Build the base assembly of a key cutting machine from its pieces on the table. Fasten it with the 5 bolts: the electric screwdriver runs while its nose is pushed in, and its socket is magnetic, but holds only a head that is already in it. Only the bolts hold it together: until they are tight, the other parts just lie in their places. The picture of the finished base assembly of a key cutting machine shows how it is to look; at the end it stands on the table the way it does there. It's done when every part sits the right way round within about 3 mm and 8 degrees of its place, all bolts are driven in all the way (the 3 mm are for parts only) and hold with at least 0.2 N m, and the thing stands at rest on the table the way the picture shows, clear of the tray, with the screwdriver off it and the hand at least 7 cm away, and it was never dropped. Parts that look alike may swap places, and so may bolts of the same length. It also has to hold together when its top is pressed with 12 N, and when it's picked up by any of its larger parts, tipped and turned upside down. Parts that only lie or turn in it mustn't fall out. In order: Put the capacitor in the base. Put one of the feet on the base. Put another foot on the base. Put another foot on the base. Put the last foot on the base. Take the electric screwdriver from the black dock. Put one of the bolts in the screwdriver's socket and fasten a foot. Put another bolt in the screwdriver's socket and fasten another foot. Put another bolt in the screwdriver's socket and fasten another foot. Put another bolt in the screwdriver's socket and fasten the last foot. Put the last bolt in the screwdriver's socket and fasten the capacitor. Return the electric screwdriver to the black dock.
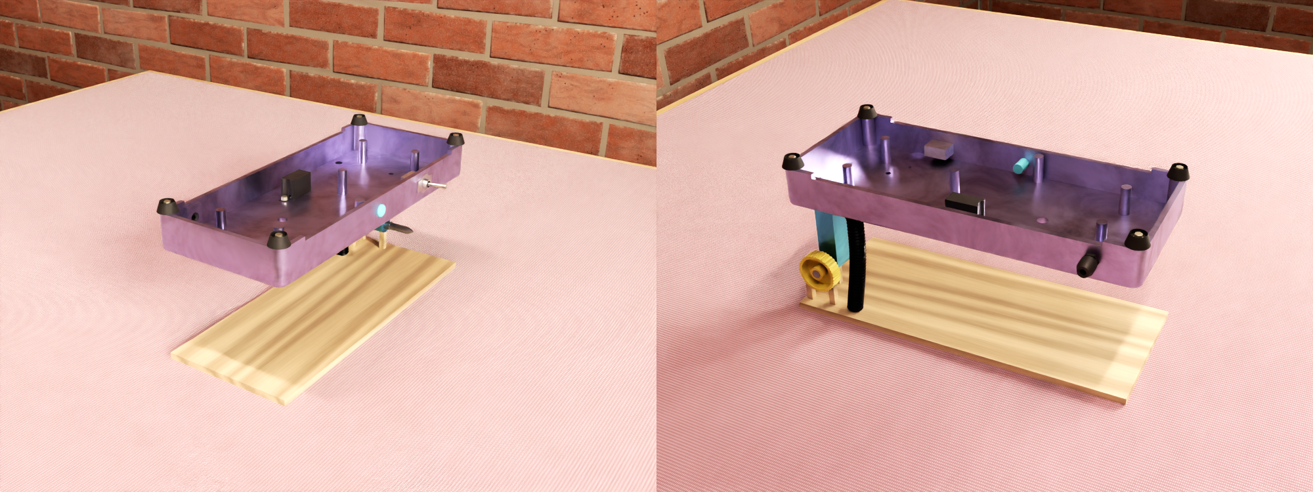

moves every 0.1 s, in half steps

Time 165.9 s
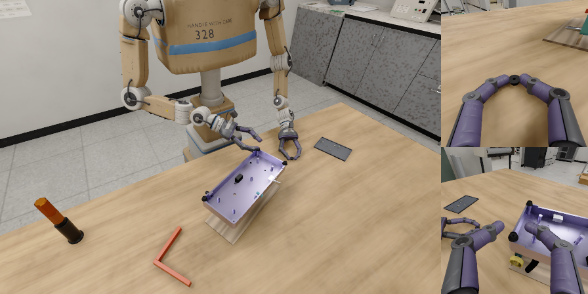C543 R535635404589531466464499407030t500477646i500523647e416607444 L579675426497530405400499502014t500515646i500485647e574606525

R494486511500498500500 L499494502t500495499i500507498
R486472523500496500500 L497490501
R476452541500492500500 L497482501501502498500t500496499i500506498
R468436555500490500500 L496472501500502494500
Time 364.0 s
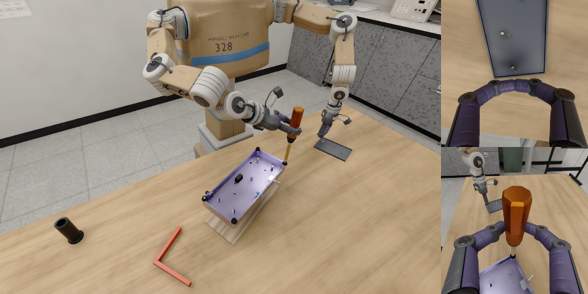C543 R556601386583548528533498406022t500481645i500519646e458566404 L621667453499600498429498430000t500505630i500496630e622561495

R498500506
R498500506
hold
R496498505
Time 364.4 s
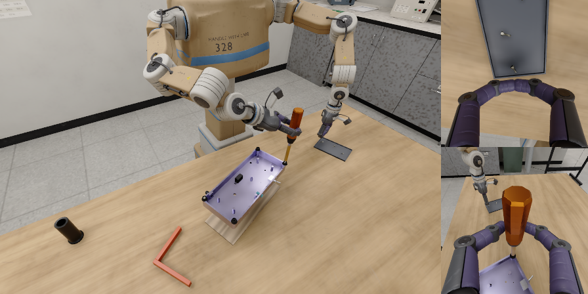C543 R556601386583548528533499406022t500481645i500519646e458567404 L621667453499600498429498430000t500505630i500496630e622561495

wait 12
R496496505
hold
R496496505
R496498505
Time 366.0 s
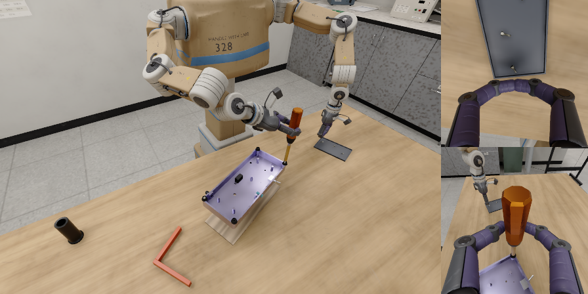C543 R556601386583548528533498406022t500481645i500519646e457567404 L621667453499600498429498430000t500505630i500496630e622561495

R498500506
hold
R498502506
hold
R498504506
R497504503
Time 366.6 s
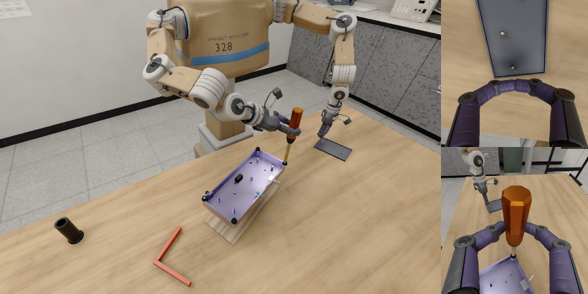C543 R556602387583548528533498406022t500481645i500519646e457567404 L621667453499600498429498430000t500505630i500496630e622562495

R497506503
hold
R498504506
hold
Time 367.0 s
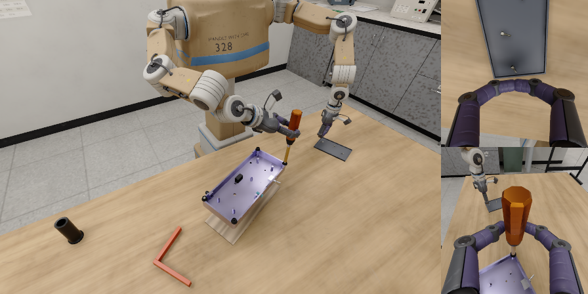C543 R556603386583548528533499406022t500481645i500519646e458568404 L621667453499600498429498430000t500505630i500496630e622562495

hold
hold
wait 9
R496492505
hold
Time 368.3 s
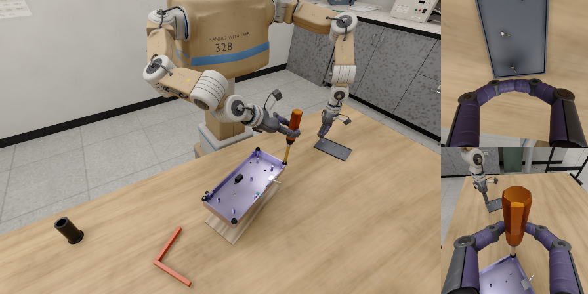C543 R556603387583548528533499406022t500481645i500519646e457568404 L621667453499600498429498430000t500505630i500496630e622561495

R494492504
hold
R494494504
hold
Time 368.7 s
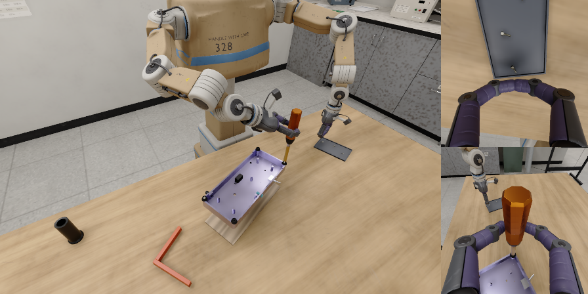C543 R555602386583548528533498406022t500481645i500519646e457568404 L621667453499600498429498430000t500505630i500496630e622561495

R499496504
hold
R501498504
R498500506
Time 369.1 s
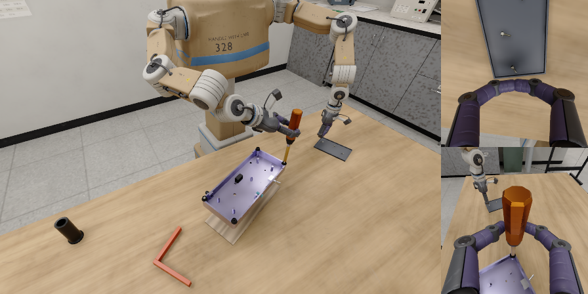C543 R556603386583548528533499406022t500481645i500519646e457567404 L621667453499600498429498430000t500505630i500496630e622561495

hold
R496498505
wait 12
R498498506
hold
hold
R497498503
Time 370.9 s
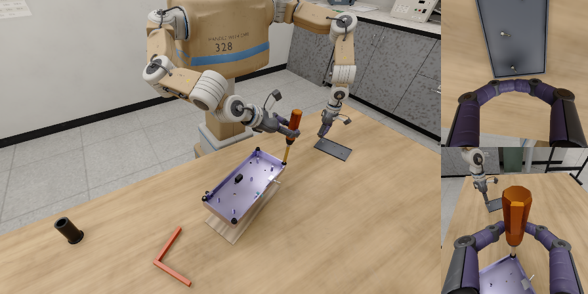C543 R556603387583548528533498406022t500481645i500519646e457568404 L621667453499600498429498430000t500505630i500496630e622561495

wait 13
R498496506
R498494506
R500492506
R501492504
